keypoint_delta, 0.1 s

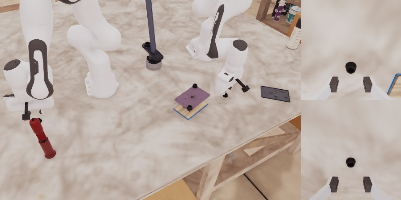R -557 878 816, 0 100 0, -99 0 -15, 46. L 412 898 999, 0 100 0, -72 0 -69, 46. Camera 1705, 0 70 72, 100 0 0

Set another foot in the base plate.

R500500500 L500518500500500500500500500
